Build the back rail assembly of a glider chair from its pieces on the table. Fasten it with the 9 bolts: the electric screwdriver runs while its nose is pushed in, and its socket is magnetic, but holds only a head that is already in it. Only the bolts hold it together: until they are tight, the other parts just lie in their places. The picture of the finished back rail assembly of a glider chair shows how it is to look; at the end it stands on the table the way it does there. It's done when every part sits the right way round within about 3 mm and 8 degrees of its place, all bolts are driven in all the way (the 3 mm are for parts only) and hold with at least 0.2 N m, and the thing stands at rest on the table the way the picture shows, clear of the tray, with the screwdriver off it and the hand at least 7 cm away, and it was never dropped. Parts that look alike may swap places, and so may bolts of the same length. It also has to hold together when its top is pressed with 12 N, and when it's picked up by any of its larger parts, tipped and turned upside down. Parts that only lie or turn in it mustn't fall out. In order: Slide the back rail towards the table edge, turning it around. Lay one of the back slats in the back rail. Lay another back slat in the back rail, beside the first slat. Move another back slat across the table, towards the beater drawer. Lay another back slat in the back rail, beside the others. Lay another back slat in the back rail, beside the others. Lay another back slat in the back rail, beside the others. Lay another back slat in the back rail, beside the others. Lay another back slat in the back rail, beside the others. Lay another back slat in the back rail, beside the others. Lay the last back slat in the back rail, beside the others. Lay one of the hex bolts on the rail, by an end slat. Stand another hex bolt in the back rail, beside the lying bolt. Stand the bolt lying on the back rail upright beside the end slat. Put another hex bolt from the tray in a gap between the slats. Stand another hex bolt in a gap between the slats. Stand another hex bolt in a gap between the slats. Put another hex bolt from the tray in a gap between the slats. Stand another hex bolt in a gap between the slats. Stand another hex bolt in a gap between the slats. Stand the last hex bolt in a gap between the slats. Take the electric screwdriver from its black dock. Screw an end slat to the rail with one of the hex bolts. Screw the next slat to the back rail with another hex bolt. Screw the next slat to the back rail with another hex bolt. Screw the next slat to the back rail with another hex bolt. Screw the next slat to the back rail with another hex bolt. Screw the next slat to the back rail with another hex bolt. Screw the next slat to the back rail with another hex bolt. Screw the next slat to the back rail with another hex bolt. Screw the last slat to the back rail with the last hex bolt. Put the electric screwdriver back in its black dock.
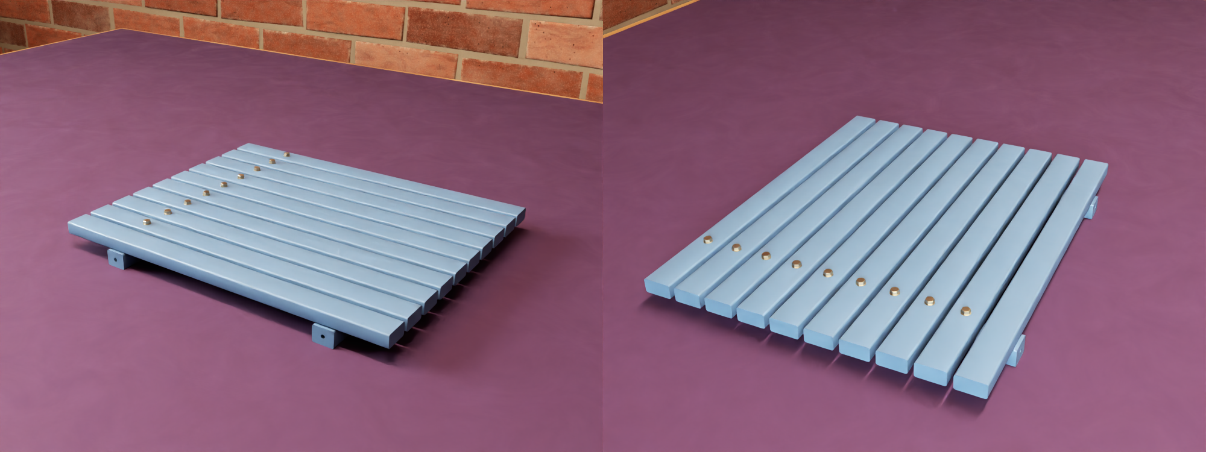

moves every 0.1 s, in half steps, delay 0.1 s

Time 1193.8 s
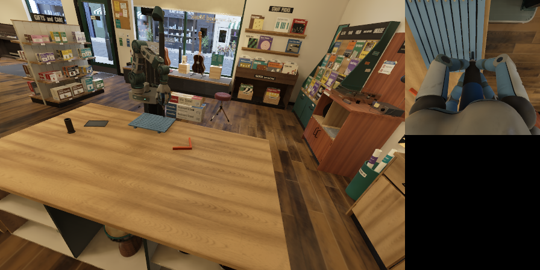C530 R431631587499600500585501552025t500477656i523500655m500522656r479500656e379534624

Rt499515492m494476486
Rt499515492m494476486
Rt499515493i474499485m494476486r528499483
Rt499515493i474499485m494476486r528499483
Rt499515493i474499485m494476486r528499483
Rt499515493i474499485m494476486r528499483
Rt499515492m494476486
Rt499515492m494476486
Rt499515493i474499485m494476486r528499483
Rt499515493i474499485m494476486r528499483
Rt499515493i474499485m494476486r528499483
Rt499515492m494476486
Rt499515492m494476486
Rt499515493i474499485m494476486r528499483
Rt499515493i474499485m494476486r528499483
Rt499515493i474499485m494476486r528499483
Rt499515492m494476486
Rt499515492m494476486
Rt499515493i474499485m494476486r528499483
Rt499515493i474499485m494476486r528499483
Rt499515493i474499485m494476486r528499483
Rt499515492m494476486
Rt499515492m494476486
Rt499515493i474499485m494476486r528499483
Rt499515493i474499485m494476486r528499483
Rt499515493i474499485m494476486r528499483
R500498498t499515492m494476486
R499500490t499515492m494476486
R498500484t499515493i474499485m494476486r528499483
R498502484t499515493i474499485m494476486r528499483
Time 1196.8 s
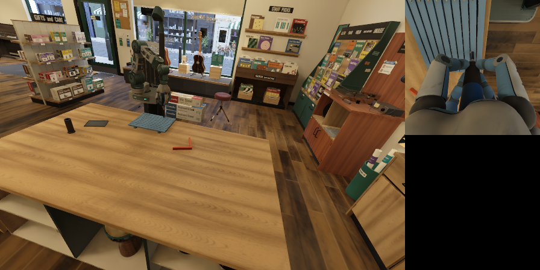C530 R431631586499600500585501552025t500477656i523500655m500522656r479500656e379534624

R499504490t499515493i474499485m494476486r528499483
R501504496t499515492m494476486
R500502498t499515492m494476486
R498502500t499515493i474499485m494476486r528499483
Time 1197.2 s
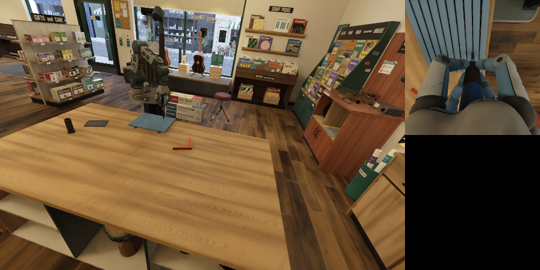C530 R431632584499600500585501552025t500477656i523500655m500522656r479500656e380534622

R498502500t499515493m494476486r528499483
R500504502t499515493m494476486r528499483
R500506502t499515492m494476486
R500508502t499515492m494476486r528499483
